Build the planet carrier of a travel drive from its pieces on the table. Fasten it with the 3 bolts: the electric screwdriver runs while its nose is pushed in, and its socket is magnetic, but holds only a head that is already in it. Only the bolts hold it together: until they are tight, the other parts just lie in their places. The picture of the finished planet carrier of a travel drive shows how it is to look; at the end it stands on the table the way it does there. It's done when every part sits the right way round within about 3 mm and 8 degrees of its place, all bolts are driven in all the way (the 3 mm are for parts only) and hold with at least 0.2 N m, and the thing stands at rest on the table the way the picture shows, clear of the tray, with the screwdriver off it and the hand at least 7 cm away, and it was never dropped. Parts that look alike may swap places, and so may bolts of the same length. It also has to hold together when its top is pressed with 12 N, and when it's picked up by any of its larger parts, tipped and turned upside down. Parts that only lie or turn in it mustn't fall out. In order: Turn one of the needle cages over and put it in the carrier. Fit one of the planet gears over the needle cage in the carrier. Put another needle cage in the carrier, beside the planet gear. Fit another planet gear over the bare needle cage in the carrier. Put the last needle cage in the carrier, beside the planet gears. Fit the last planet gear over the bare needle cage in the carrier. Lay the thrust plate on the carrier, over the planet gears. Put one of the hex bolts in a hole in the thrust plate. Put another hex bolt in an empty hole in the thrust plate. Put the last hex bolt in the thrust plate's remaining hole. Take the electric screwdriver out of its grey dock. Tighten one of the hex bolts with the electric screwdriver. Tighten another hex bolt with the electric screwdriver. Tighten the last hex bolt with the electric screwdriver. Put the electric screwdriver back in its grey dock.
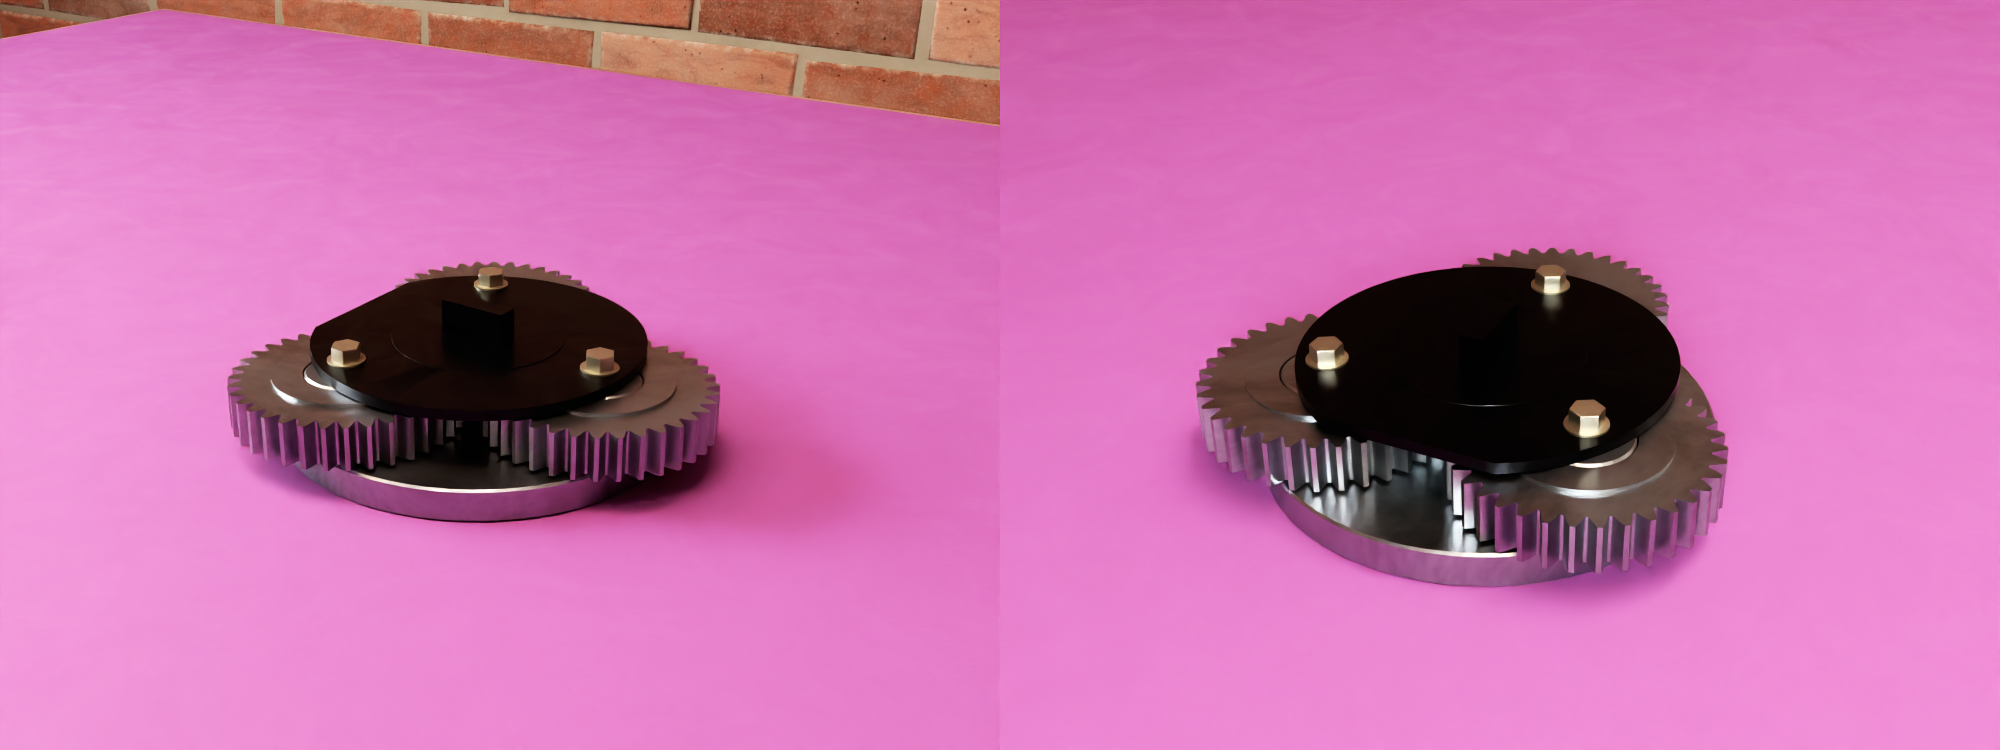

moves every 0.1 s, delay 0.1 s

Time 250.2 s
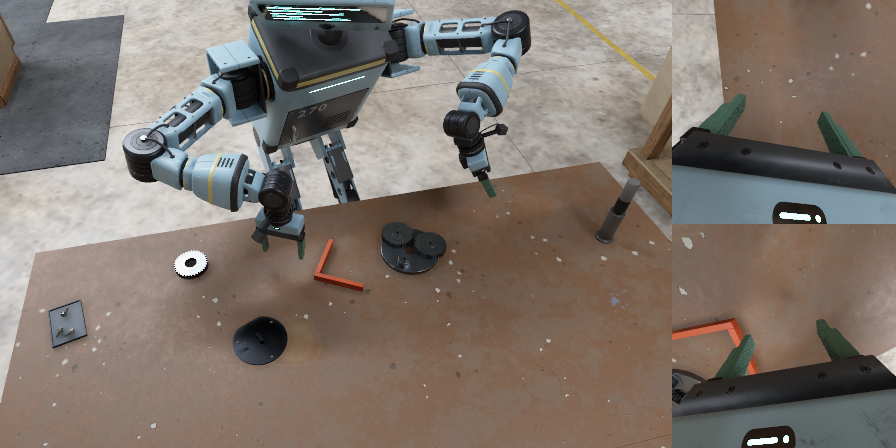C547 R457754469501600500404501528086e384687492 L608742522551586495492499400101e619664584

R450502499500500501500
R449502499500500500504
R448501500
R449500501500500501503
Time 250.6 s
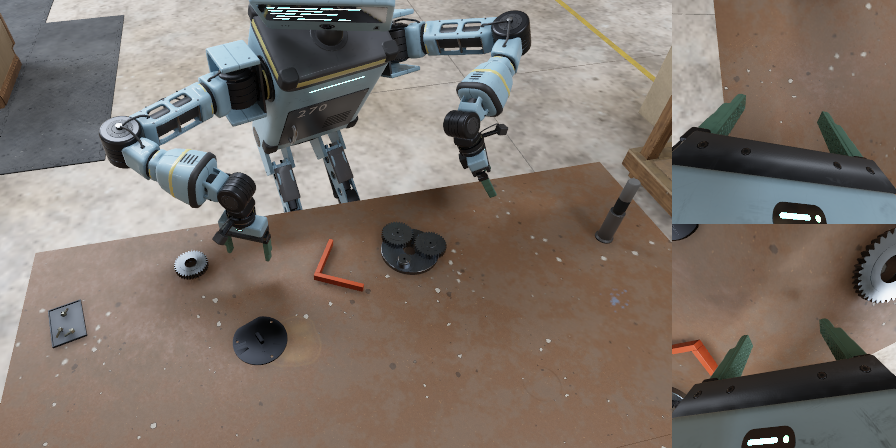C547 R437755469501600499404501528094e368687507 L608742522551586495492499400101e619664584

R448500502e474504539
R448502501501500500504
R451503501e481505536
R457503501
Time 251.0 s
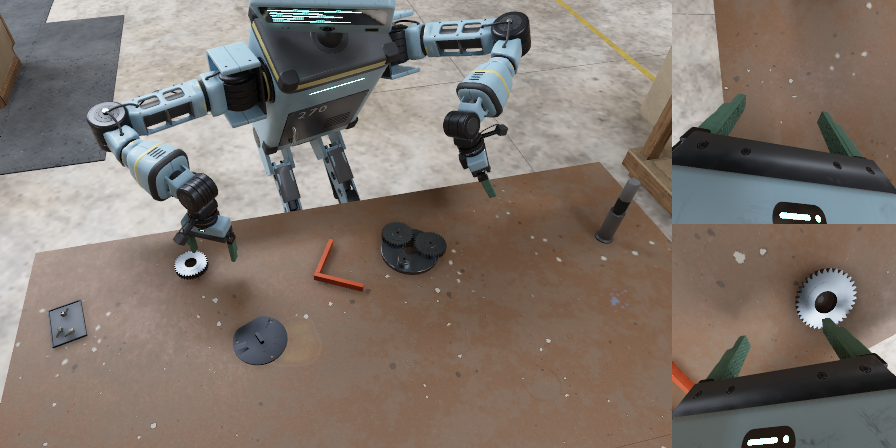C547 R415755469501600500404501528101e358689523 L608742522551586495492499400101e620665584

R469502501
R482501499
R492501499
R498500500500500501504
